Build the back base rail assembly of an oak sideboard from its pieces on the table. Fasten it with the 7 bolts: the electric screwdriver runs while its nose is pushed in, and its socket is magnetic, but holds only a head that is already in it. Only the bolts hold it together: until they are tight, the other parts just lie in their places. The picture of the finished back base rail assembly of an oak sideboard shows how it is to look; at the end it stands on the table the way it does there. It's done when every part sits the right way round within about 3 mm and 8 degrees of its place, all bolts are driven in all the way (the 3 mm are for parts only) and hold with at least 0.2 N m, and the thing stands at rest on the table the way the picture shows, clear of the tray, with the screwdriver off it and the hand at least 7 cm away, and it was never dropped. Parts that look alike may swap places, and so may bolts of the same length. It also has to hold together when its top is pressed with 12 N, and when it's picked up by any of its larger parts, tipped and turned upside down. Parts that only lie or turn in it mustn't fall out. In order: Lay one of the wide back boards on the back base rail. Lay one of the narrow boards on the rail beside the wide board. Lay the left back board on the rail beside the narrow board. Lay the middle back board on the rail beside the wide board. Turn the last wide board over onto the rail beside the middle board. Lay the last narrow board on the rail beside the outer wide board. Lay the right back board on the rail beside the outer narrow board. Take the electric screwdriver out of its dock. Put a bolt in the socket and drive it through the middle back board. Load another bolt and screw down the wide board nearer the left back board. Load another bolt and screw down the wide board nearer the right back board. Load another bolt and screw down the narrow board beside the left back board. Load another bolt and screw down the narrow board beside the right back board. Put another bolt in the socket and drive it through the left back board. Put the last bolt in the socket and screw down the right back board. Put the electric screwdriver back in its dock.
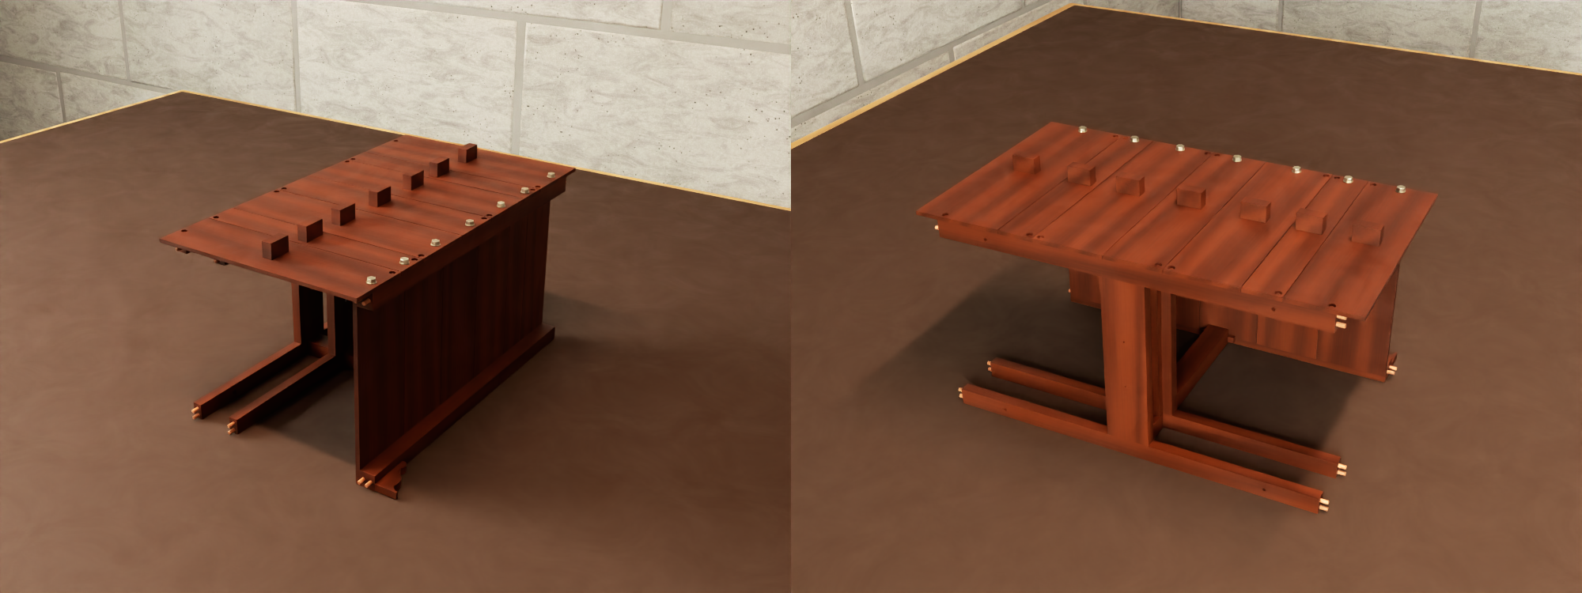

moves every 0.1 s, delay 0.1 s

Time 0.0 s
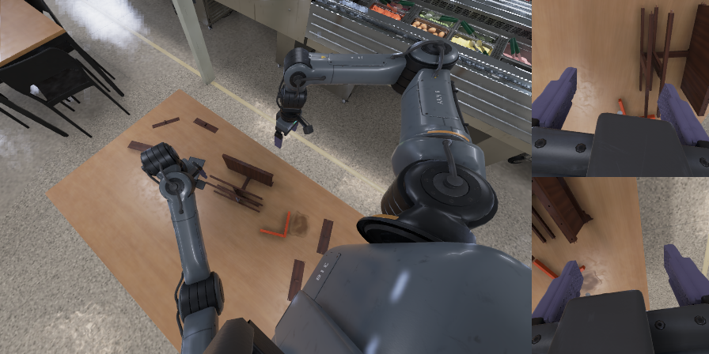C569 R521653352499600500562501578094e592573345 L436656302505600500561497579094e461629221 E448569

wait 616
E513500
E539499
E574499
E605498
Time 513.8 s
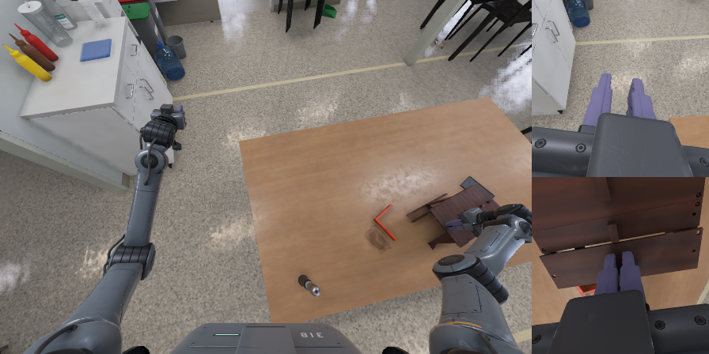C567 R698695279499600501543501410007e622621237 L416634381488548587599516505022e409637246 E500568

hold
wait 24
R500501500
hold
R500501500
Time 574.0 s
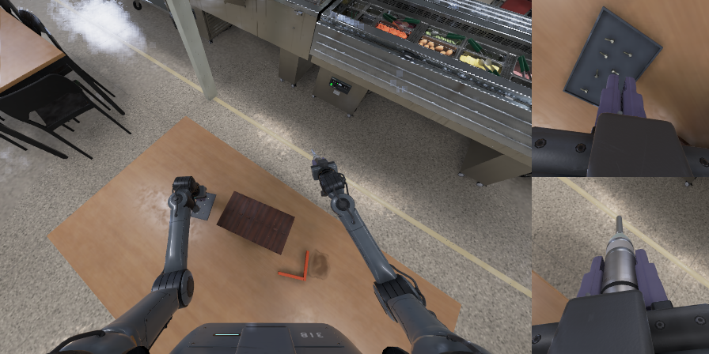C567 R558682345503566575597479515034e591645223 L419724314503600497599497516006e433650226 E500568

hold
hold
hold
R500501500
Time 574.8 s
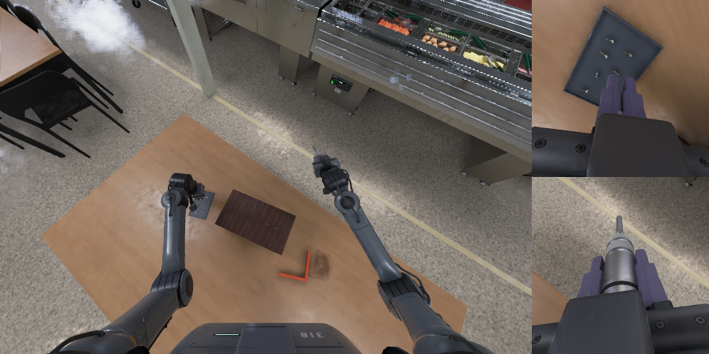C568 R554674340503566575596479515034e593640221 L415716308503600497599497517006e429647220 E500568

Re532478518
R500499500e530477519
R499499500e527476519
Re524475520
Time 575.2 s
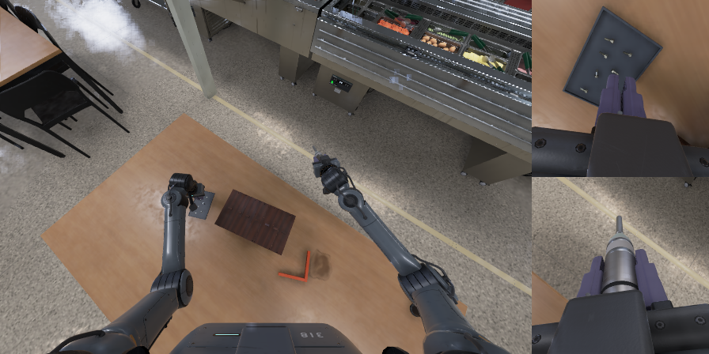C568 R554674340503566575596478515034e606630229 L415716308503600497599497517006e429648220 E500568

Re521474520
Re518474520
Re515474520 L500500500
Re513474520
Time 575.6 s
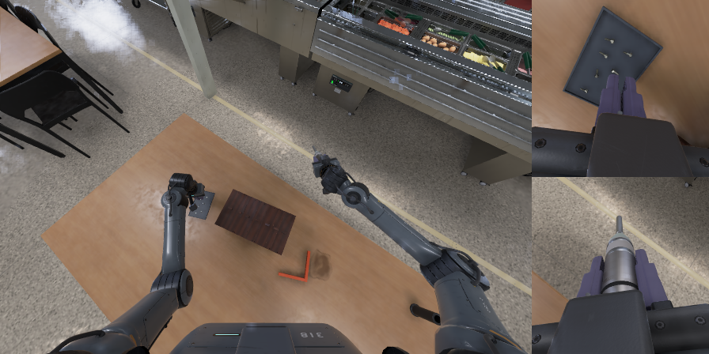C568 R554674340503566575596478515034e613621236 L415716308503600497599497517006e429647220 E500568

Re511474520
Re508475519
R500499500e506475519
Re505475519
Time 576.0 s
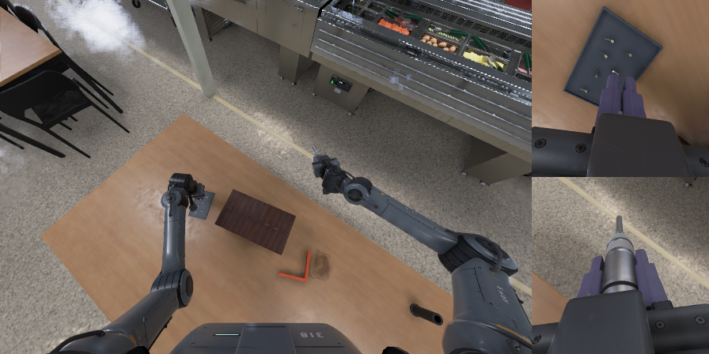C568 R554674340503566575596479515034e618607246 L415716308503600497599497517006e429647220 E500568

Re503476519
Re501476519
Re499475519
Re497475518
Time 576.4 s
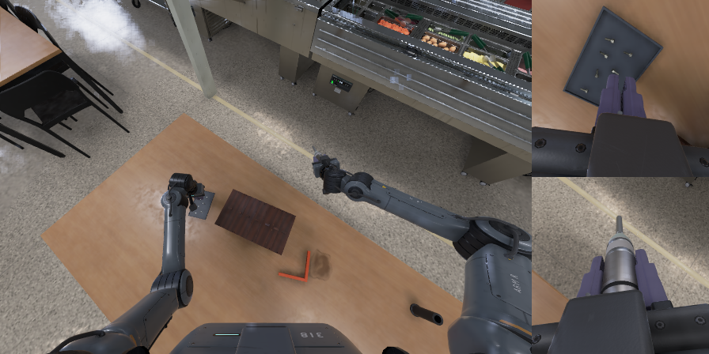C568 R554674340503566575596479515034e619599253 L415716308503600497599497517006e429647220 E500568

Re497479516
hold
R500499500
hold
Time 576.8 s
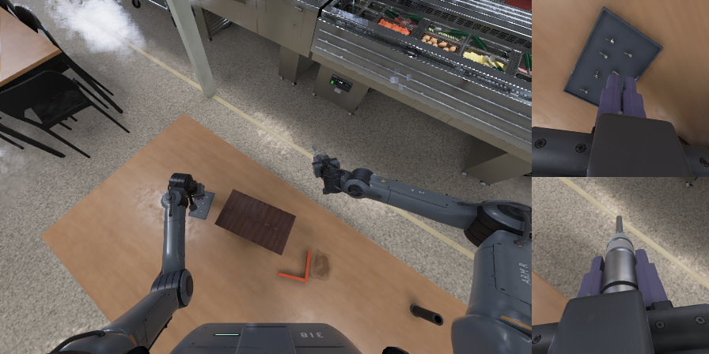C568 R554674340503566575596479515034e618591259 L415716308503600497599497517006e429648220 E500568

hold
hold
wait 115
L500500500500501500500
L500500500500503500500
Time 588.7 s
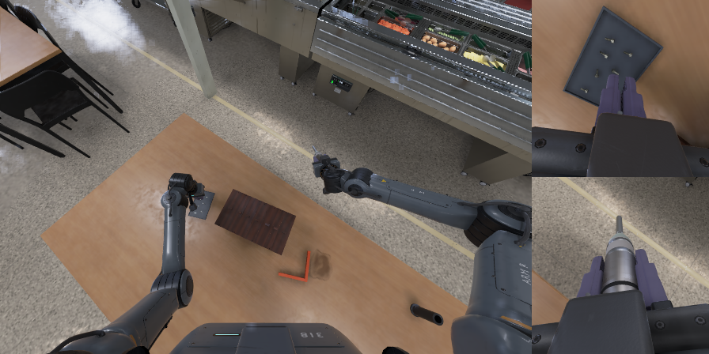C568 R554674340503566575596479516034e618591259 L415716308503600497599497516006e429647220 E500568

L500501500501505501500
L500502501501509501500
L500502501501513501500
L501501502502515501500
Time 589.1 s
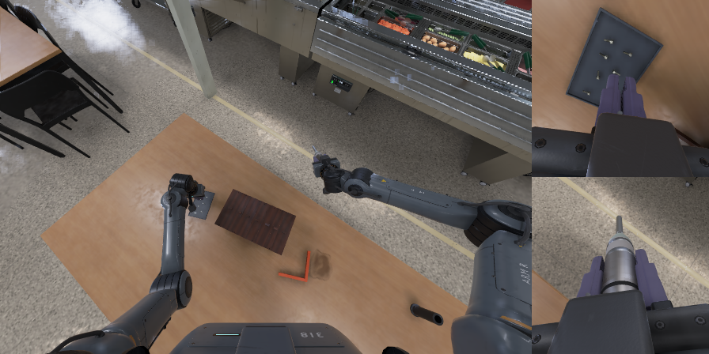C568 R554674340503566575596479516034e618591259 L415716307502600497600498508006e428647220 E500568

L501502501502516502500
L501503501501517502500
L501503501501517502500
L501502501501517501500
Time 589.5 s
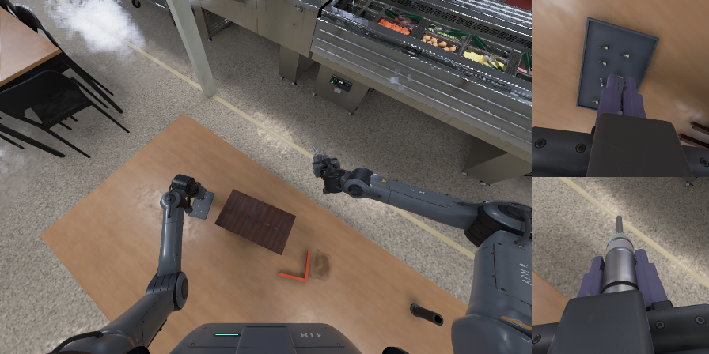C569 R554674340503566575596479516034e618591259 L415717308499600499598501481006e424647219 E500568

L501503500501517501500
L501503500501516501500
L501503500500516501500
L501502500500517502500
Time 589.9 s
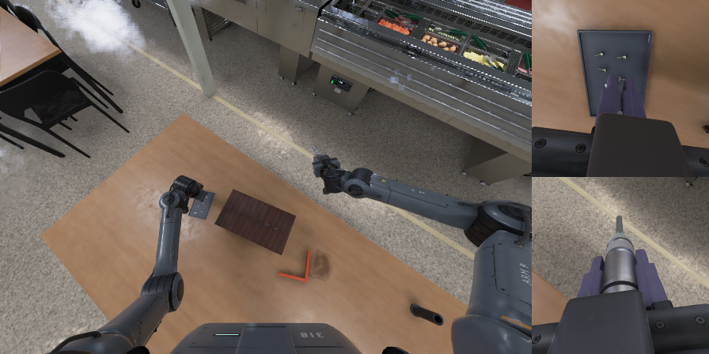C568 R554674340503566575596479516034e618591259 L415718308497600501591503459006e422647218 E500568

L501502501501517502500
L501503500500516501500
L501503499500516501500
L501502500500517501500
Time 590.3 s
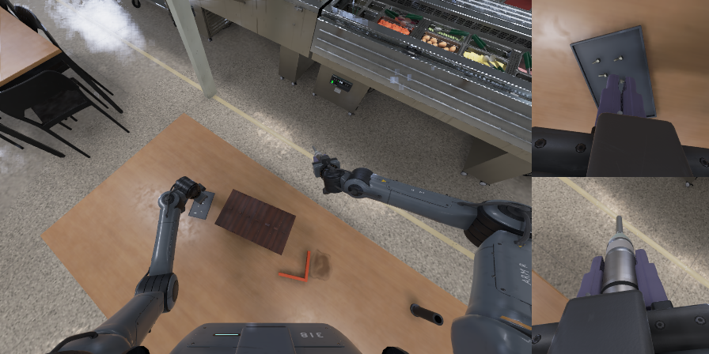C568 R554674340503566575596479516034e618591259 L415720307495600502578505438006e419646219 E500568

L501502499499518501500
L500503499499518501500
L500503500500517501500
L501502499499517500500
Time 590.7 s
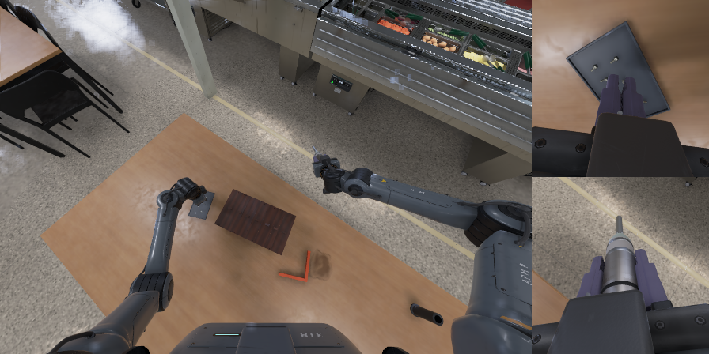C568 R554674340503566575596479515034e618591259 L415721307494600503558506419006e415645219 E500568

L501502498499518500500
L502503498499518501500
L502503497499518501500
L501503498499518500500
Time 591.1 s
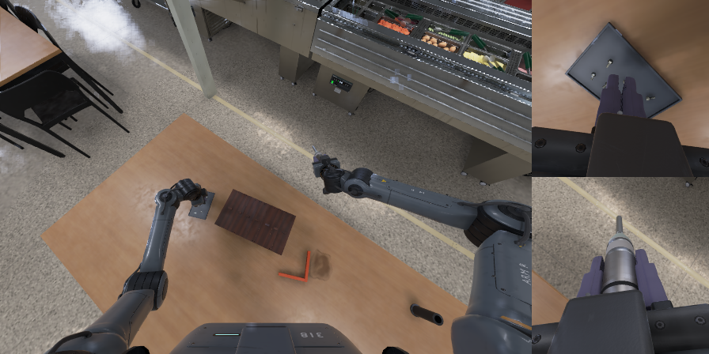C568 R554674340503566575596479516034e618591259 L415722306493600503534506406006e411644221 E500568

L501503498498518500500
L501502497498517500500
L501502497498517500500
L500503497498517500500
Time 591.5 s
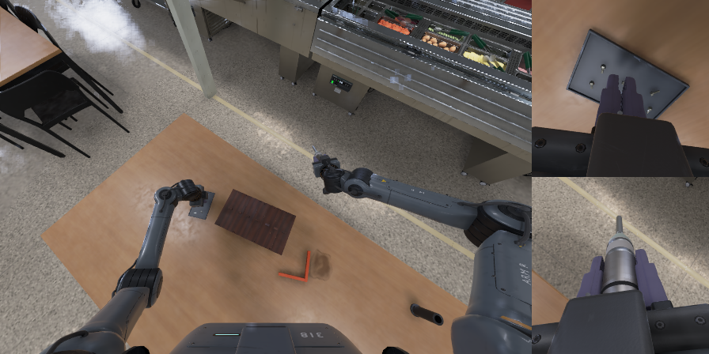C568 R554674340503566575596479515034e618591259 L416723305494600503505503400006e407642223 E500568

L499503497498517500500
L500503496497517500500
L500503495497517500500
L500502496498515499500
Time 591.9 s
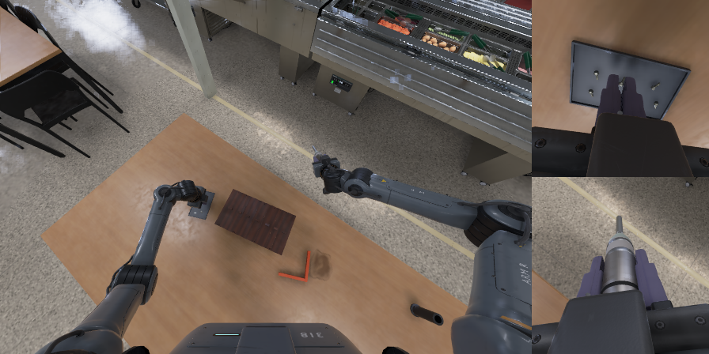C568 R554674340503566575596479515034e618591259 L415725303494600501482500402006e405641225 E500568

L500501497498512499500
L500501498498508500500
L501500499499505500500
hold
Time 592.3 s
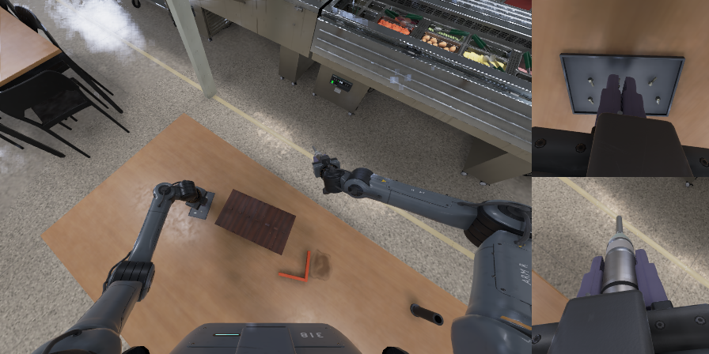C568 R554674340503566575596479515034e618591259 L415725302494600499463497407006e403639228 E500568

hold
hold
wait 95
L500502500
L499505500
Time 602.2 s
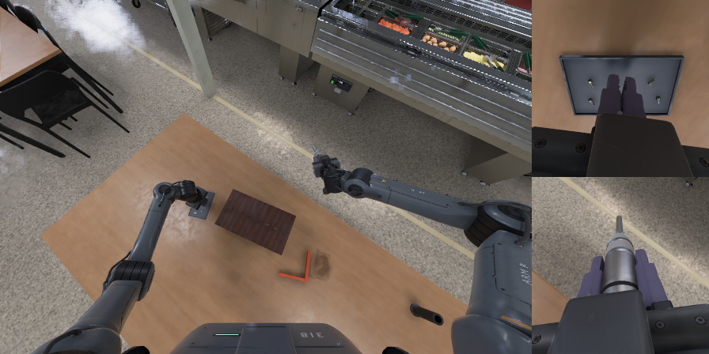C568 R554674340503566575596479516034e618591259 L415725302495600499462497408006e403639228 E500568

L499508501
L500511501
L500512501
L500511500
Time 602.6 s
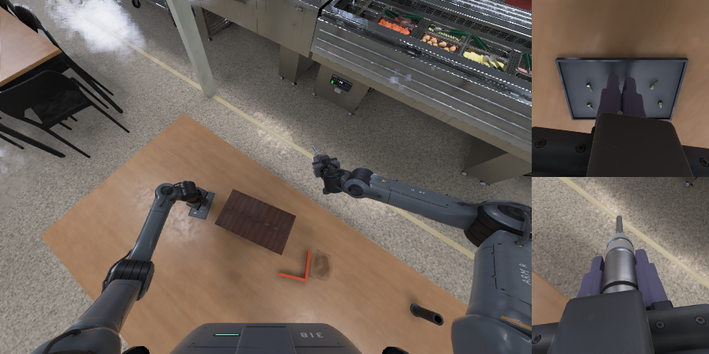C568 R554674340503566575596479515034e618591259 L415729302495600499462497408006e403639229 E500568

L499508500
L500505500
hold
hold
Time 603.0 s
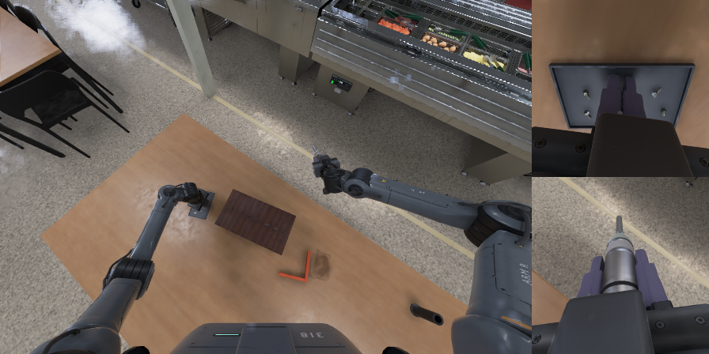C569 R554674340503566575596479515034e618591259 L415732302495600499462497408006e403639229 E500568

L501501500500500500494
hold
hold
hold
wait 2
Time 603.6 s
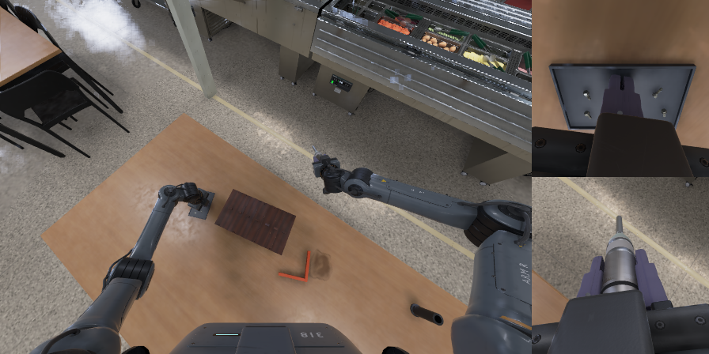C568 R554674340503566575596479516034e618591259 L415732302495600499462497408002e403639229 E500568

hold
hold
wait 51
R500499500 L500500500
R497498501499499499500 L500496500
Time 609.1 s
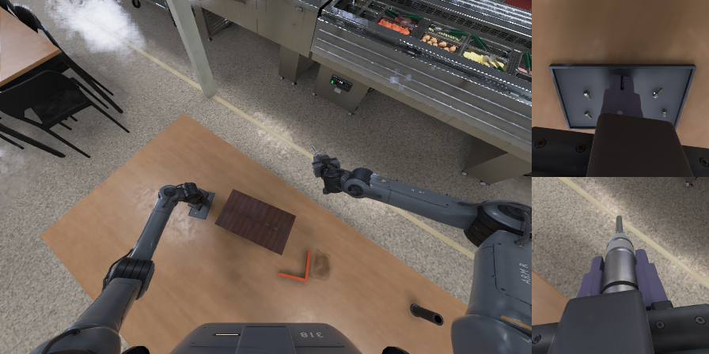C568 R554674340503566575596479515034e618591259 L415732302495600499462497408002e403639229 E500568

R493497503498497498500 L500492500
R486494506496495496500 L501486502501498500500
R480492507494493495500e485497516 L502482503501496500500
R474491507492491494500 L502482505501493500500
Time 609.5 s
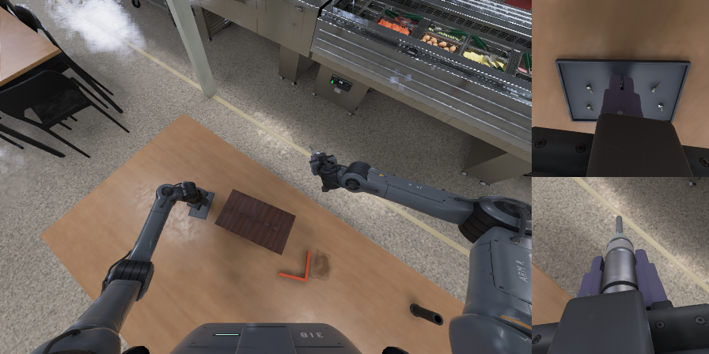C569 R548672342501571570594475524034e614590263 L415727302495600500465498406002e403639228 E500568

R472491507490489493500 L503485508502490500500
R471490506490488494500 L504489510503486500500
R472489505490488495500 L505493510503483500500e511504496
R473492504490487497500 L505496511503483499500
